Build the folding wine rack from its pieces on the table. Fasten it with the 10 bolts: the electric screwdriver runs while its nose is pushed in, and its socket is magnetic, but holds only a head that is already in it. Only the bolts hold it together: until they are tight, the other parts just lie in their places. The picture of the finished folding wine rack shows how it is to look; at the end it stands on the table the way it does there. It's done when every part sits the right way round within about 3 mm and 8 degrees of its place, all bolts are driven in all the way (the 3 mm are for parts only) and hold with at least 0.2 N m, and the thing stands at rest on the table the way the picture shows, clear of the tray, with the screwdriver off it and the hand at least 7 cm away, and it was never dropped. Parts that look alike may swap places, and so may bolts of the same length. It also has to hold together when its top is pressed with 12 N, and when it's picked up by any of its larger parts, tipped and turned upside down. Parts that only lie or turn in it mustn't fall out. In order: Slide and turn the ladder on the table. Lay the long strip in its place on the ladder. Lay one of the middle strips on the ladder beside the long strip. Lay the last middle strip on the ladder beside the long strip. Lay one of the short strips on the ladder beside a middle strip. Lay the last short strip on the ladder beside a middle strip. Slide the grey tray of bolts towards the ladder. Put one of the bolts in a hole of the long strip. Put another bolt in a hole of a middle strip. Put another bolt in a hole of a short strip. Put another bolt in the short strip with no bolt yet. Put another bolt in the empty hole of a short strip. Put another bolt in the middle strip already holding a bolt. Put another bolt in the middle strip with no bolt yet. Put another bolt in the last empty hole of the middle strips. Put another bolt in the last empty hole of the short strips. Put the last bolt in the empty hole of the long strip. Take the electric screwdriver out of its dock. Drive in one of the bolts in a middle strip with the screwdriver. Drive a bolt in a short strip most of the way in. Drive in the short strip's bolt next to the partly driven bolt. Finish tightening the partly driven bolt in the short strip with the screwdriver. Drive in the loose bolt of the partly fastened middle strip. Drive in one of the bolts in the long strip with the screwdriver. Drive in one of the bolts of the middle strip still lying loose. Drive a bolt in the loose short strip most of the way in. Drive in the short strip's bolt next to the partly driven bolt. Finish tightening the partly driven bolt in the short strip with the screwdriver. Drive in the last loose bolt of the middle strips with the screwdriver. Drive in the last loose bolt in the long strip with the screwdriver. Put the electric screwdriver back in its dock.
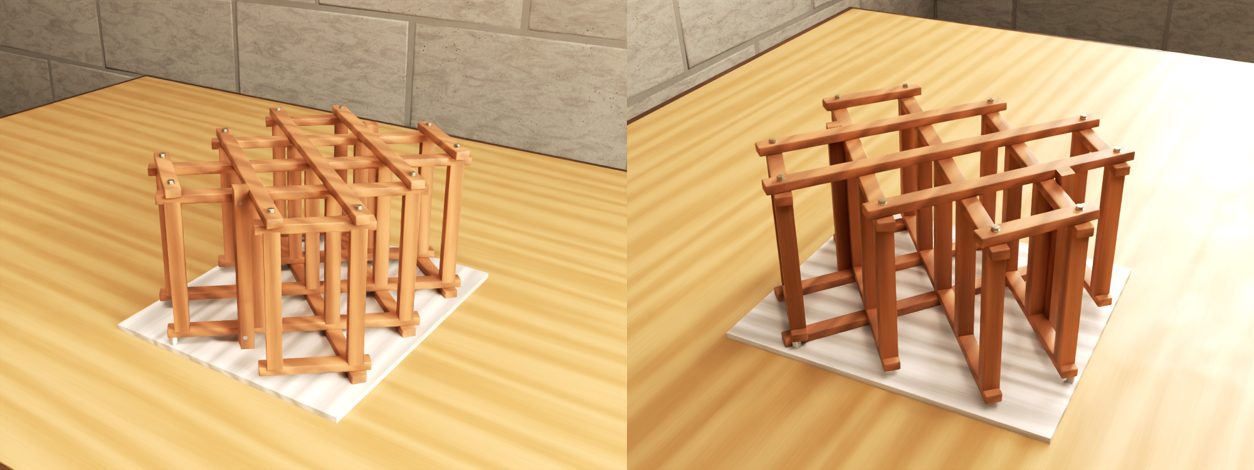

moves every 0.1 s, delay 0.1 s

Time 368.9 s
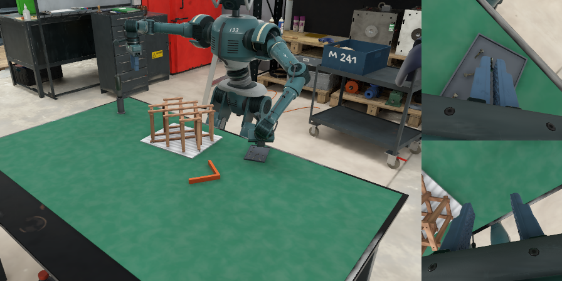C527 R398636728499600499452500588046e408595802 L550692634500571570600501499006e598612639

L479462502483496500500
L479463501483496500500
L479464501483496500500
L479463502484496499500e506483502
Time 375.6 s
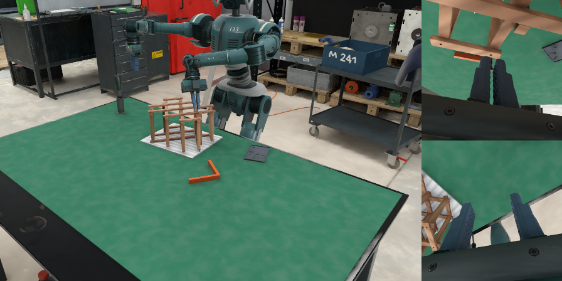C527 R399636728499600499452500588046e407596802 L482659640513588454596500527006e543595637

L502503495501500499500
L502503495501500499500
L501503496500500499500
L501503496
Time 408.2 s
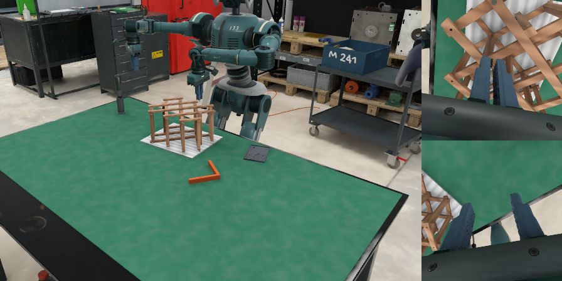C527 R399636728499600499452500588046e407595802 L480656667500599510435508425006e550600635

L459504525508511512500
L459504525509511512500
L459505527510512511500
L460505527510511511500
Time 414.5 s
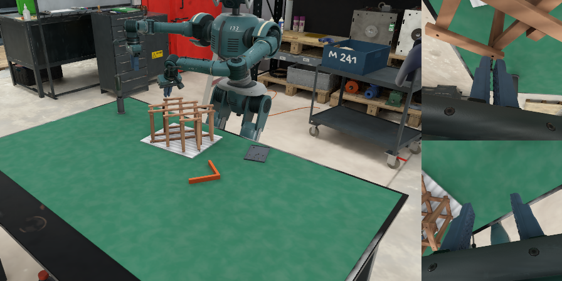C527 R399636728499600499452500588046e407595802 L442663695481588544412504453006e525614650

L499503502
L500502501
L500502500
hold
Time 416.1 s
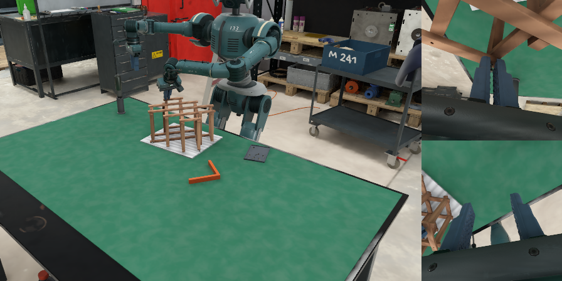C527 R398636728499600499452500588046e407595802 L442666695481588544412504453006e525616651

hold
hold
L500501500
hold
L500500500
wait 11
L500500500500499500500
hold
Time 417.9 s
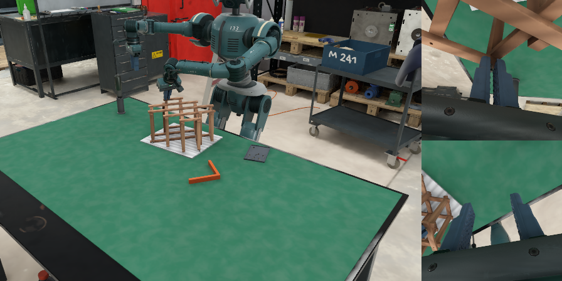C527 R398636728499600499452500588046e407595802 L442666696481588543412504452006e525616651

L500501500500499500500
hold
L500501499
hold
L501501499
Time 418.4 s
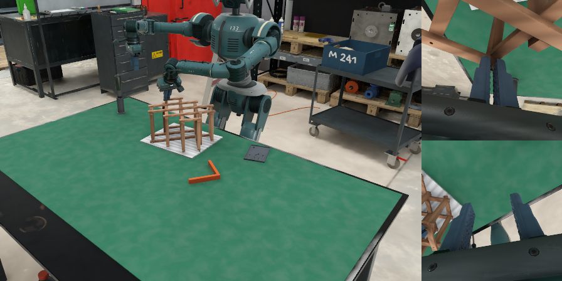C527 R398636728499600499452500588046e407595802 L442666696480588544412504452006e525616650

hold
L502501500
hold
L501501501
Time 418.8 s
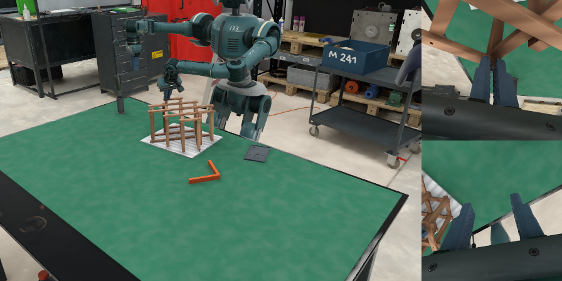C527 R398636728499600499452500588046e407595802 L442666696479588543413504452006e525617650

hold
L500501501
L499501500
hold
L499501499
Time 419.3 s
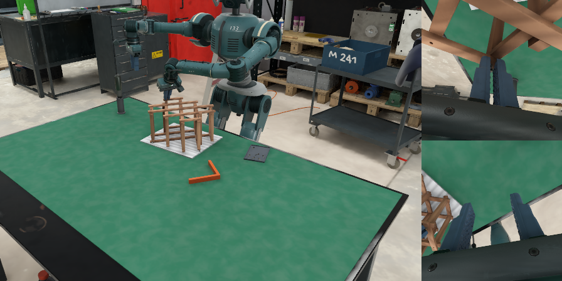C527 R399636728499600499452500588046e407595802 L442666696480588543413504452006e525617651

L500501499
L500501498
L501501498
hold
L501501499
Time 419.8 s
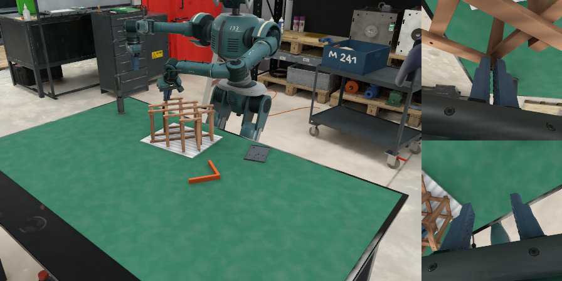C527 R398636728499600499452500588046e407595802 L442666696480588544412504452006e525617650

hold
L500501500
hold
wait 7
L500501500500500500507
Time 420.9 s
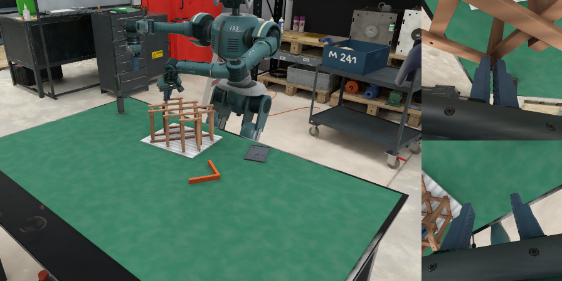C527 R398636728499600499452500588046e407595802 L442666696480588544413504452006e525617650

hold
L500501500500500500514
L500500500500500500504
hold
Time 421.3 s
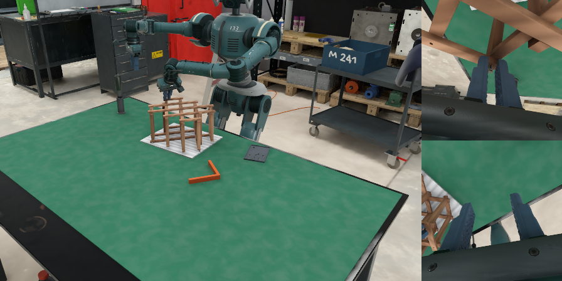C527 R398636728499600499452500588046e407595802 L442667695480588544413504452015e525617650

L500497500500500500497
L500495499500500500511
L501492498
L503490497500500500505
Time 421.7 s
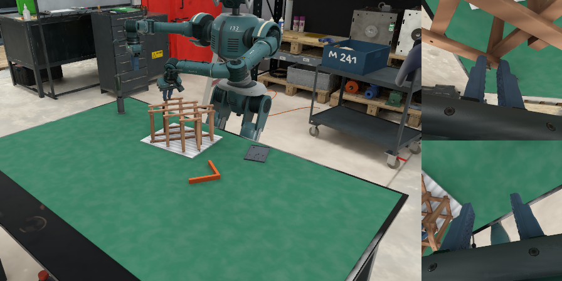C527 R398636728499600499452500588046e407595802 L442665695480588544413504452021e526616650

L504489493
L505491489
L505494491
L504496494
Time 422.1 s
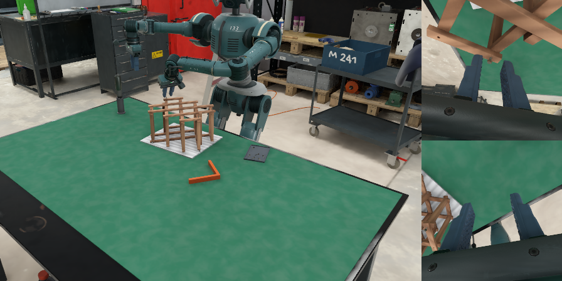C527 R398636728499600499452500588046e407595802 L444661692480588544413504452024e528614648

hold
hold
hold
hold
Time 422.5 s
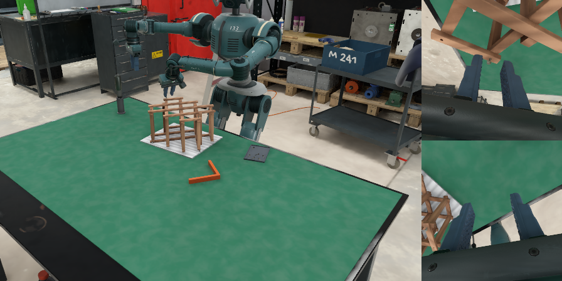C527 R398636728499600499452500588046e407595802 L445660691480588544413504452024e529614647

hold
hold
hold
hold
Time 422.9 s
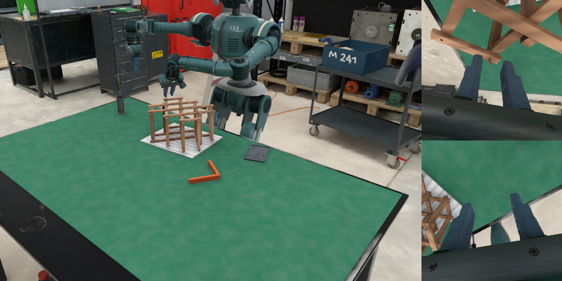C527 R398636728499600499452500588046e407595802 L445660691480588544413504452024e528614647

hold
hold
hold
hold
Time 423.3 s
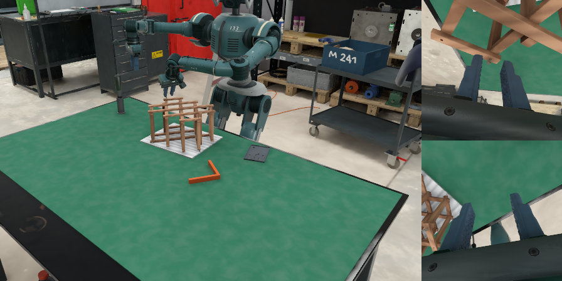C527 R398636728499600499452500588046e407595802 L445660691480588544413504452024e528614647

hold
hold
hold
hold
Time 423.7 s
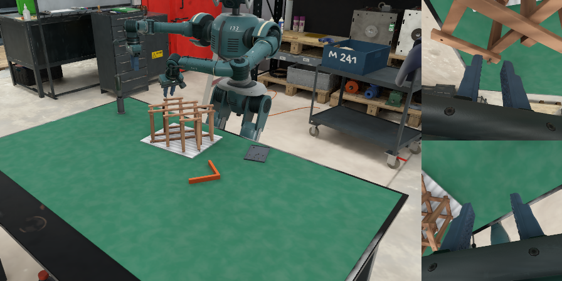C527 R398636728499600499452500588046e407595802 L445660691480588544413504452024e528614647

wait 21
L502500499499500500500
L507499495498500499500
L514497489496500497500
L525496482493500496500
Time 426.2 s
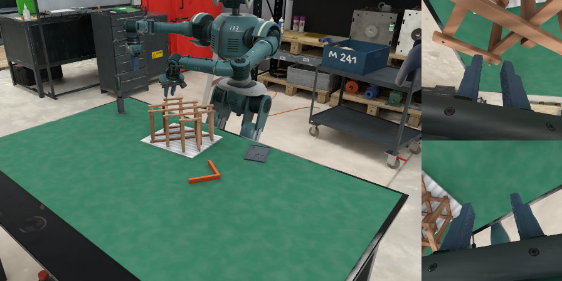C527 R398636728499600499452500588046e407595802 L446660690480589542413504452024e529614647

L535496475490500495500e522484484
L540495471488500494500
L542494470488500493500
L543494469488500493500
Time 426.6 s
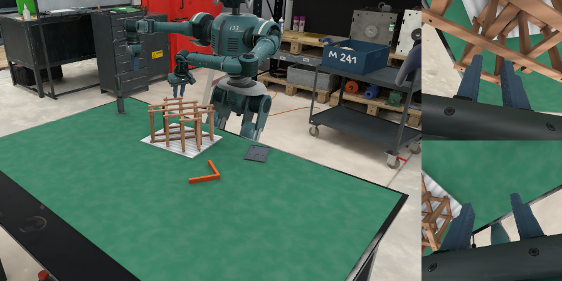C527 R399636728499600499452500588046e407595802 L463658678488596527413503451024e542606639

L542494469488501493500
L543495469488501493500e527483490
L543497469488500493500
L543498468487500493500
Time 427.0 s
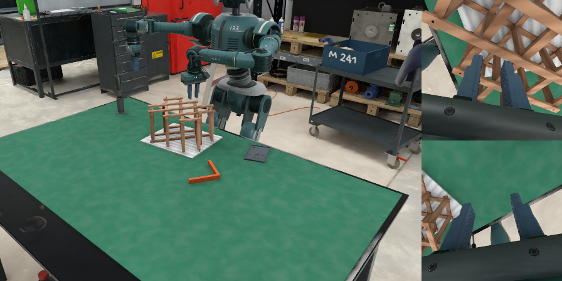C527 R399637728499600499452500588046e407596802 L482655665498600509413503451024e555600634

L543498468487500493500
L543499469488500492500
L542501470488500492500
L542503470488501493500e530493499
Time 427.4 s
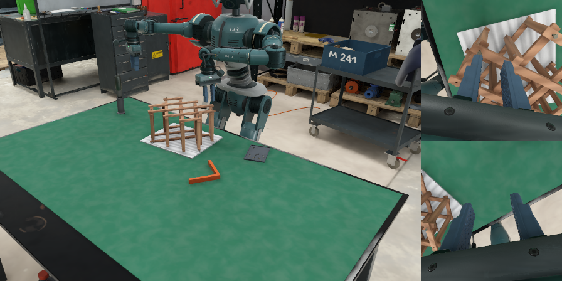C527 R399636728499600499452500588046e407596802 L501655651509599490414503450024e569597633

L541507471488501493500
L537516474487500493500
L532526477487500493500
L529532478488500494500
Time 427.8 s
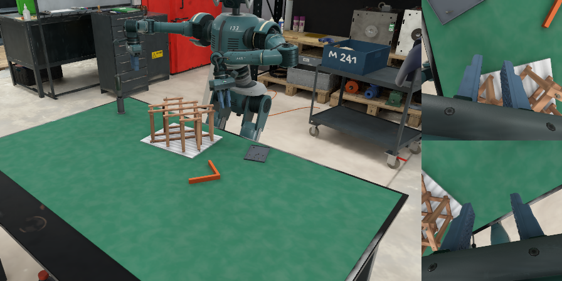C527 R399636728499600499452500588046e407595802 L519660639519594472413502450024e580598633

L528535479488500494500
L527536480488500493500
L527536480487501493500e503512501
L527535480487501494500
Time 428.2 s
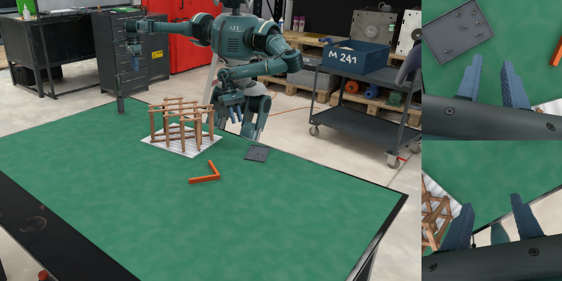C527 R399636728499600499452500588046e407595802 L530673631527586457414502450024e583603634

L528535480488500494500
L528535480488500494500
L527534480488501494500
L525532481488501494500
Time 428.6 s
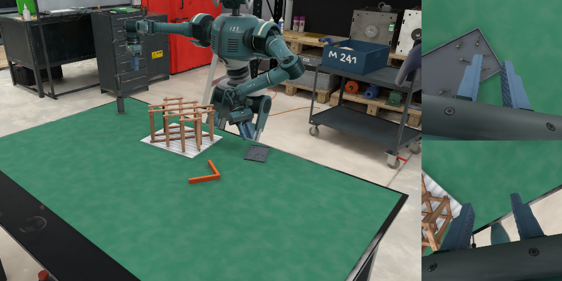C527 R399636728499600499452500588046e407596802 L542689622535573442413501450024e584609635

L523529483489500495500
L517522487492500496500
L511514492496500497500
L505507497498500499500
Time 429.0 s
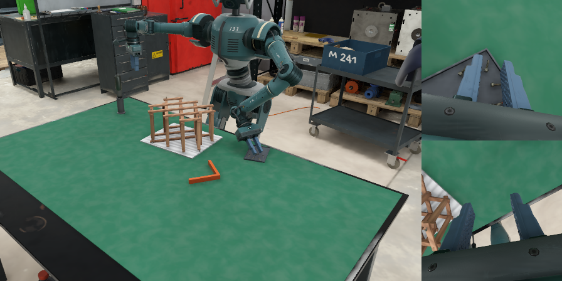C527 R399636727499600499452500588046e407596802 L553702614540560430413501450024e582618636

hold
hold
hold
hold
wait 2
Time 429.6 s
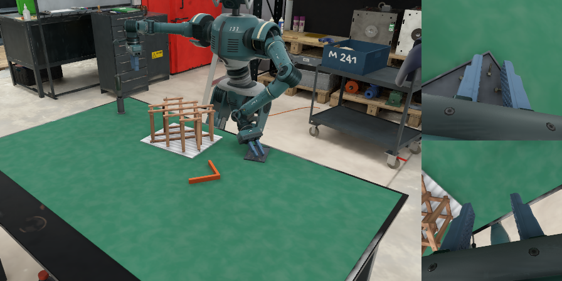C527 R398636728499600499452500588046e407596802 L553703614540559430413500450024e582618637

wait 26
L500500500500500500497
L500501500500501500507
L500502500500501500495
L500503501
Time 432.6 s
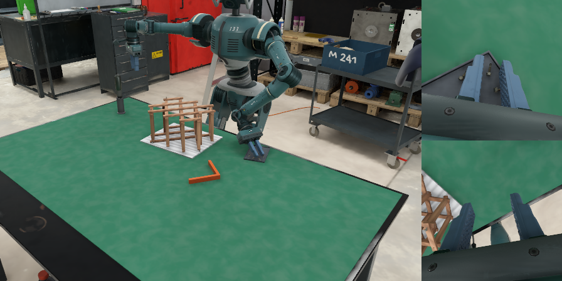C527 R398636728499600499452500588046e407596802 L553703614540559430413500451020e582618637

L499505501500501500497
L499505501
L500504501
L500503500
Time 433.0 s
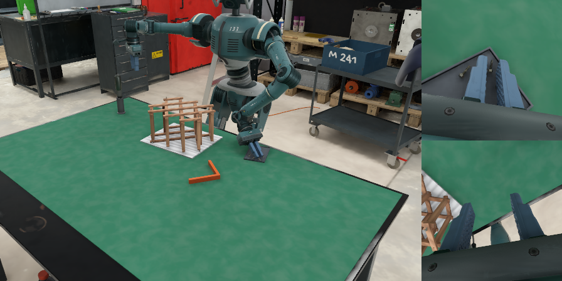C527 R398636728499600499452500588046e407596802 L553706614539559429412500452013e581619637

L500503500
Le496499500
L500502500
L499502500
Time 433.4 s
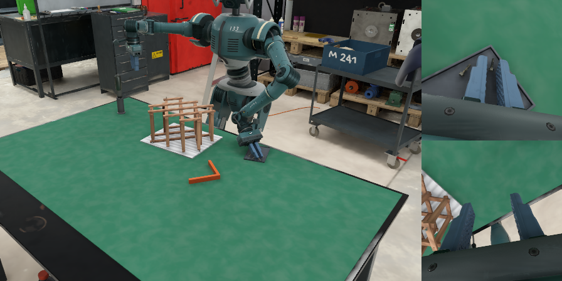C527 R398636728499600499452500588046e407595802 L553707614539559429412500452013e580619637

L500503500
L501500500
hold
hold
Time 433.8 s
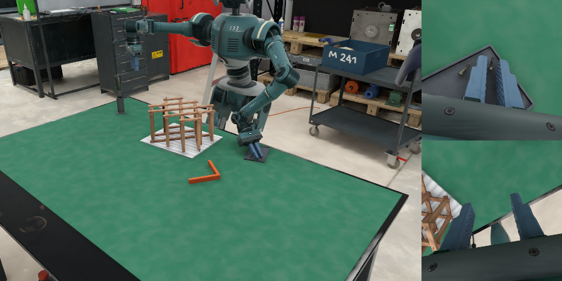C527 R398637728499600499452500588046e407595802 L553707614539559429412500452013e580619637

L500500500
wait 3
L500501500
L500501500500500500487
hold
hold
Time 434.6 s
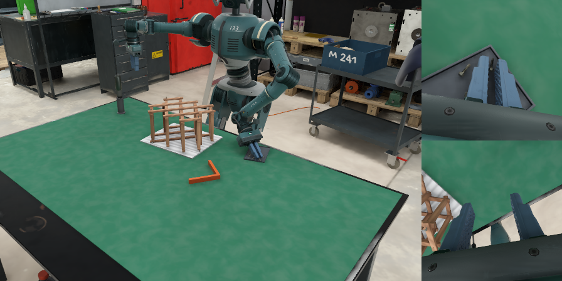C527 R398636728499600499452500588046e407595802 L553707614539559429412500452006e580619637

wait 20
L500500500
L499495501
L497487501502500501500
L492477501505500503500
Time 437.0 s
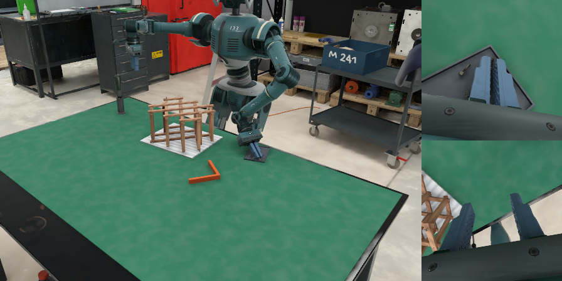C527 R398636727499600499452500588046e407595802 L553705614539559429412500452006e581618637

L486469502509500504500
L481464503512500506500
L477462504515500508500
L475461505516500508500
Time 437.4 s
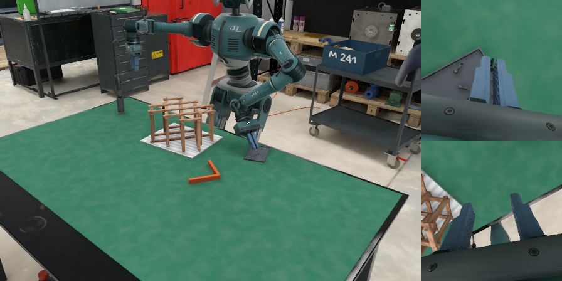C527 R398636728499600499452500588046e407595802 L547693615535570437412500452006e587610636

L475461505516500508500e510476500
L474460505516500508500
R500500500 L474460506516500508500
L474460506517500508500
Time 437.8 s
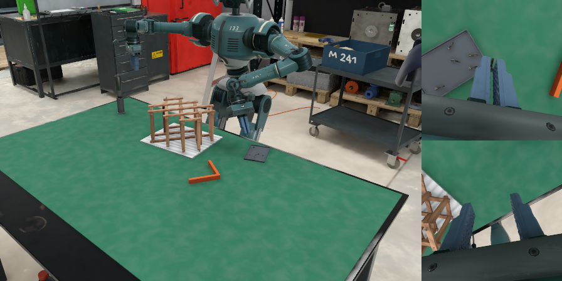C527 R398636728499600499452500588046e407595802 L534673618523588459412501453006e592598636

L472461506517500509500
L468467506516500509500
L464477506516500508500
L457487507517500508500
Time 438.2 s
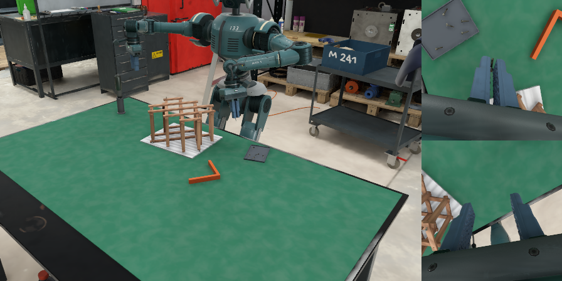C527 R399636728499600499452500588046e407595802 L521658620510598483412501453006e588593635

L452495507516500508500e468499494
Re500500500 L450499508516500509500
L449501509516500509500e464507497
L449504508516500509500
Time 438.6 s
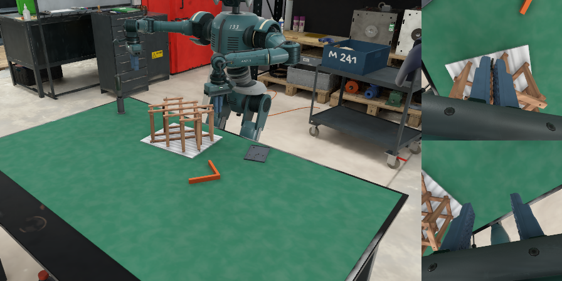C527 R399637728499600499452500588046e407595802 L500656624497600509412502453006e573595633

L449504507516499509500
L450507508516499509500
L454508507515500508500
L463508506512500506500
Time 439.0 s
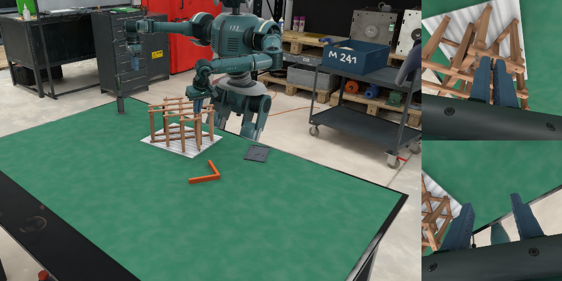C527 R399636728499600499452500588046e407595802 L480657627485594530412501453006e559600634

L473508504508500505500
L486507502504500503500
L495506500
L499504500
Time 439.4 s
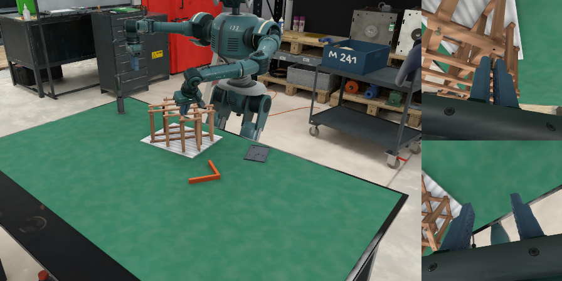C527 R398636728499600499452500588046e407595802 L467660628479588543411501454006e547605637

L500503500
hold
hold
hold
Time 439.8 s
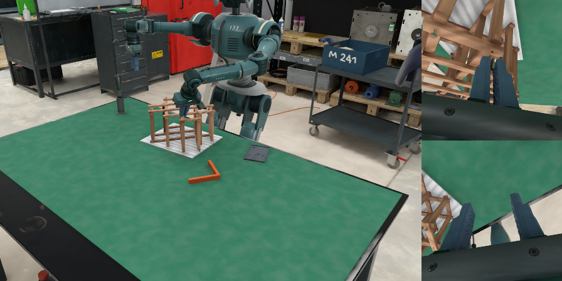C527 R398636728499600499452500588046e407595802 L467661628479588543411501454006e546606637

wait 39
L500501500501500499500
L500502500501500498500
L501503500501500497500
L501504501502500497500
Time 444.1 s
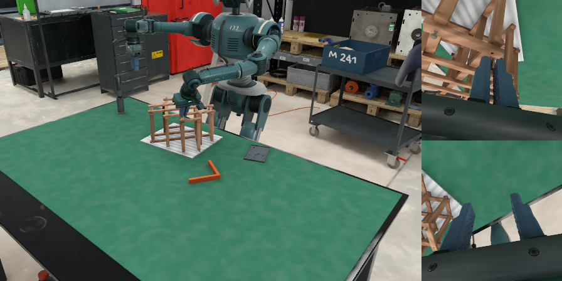C527 R398636728499600499452500588046e407595802 L467662628481588544411504454006e545606638

L500504501502500498500
L500503500501500498500
L500502500
L500502500
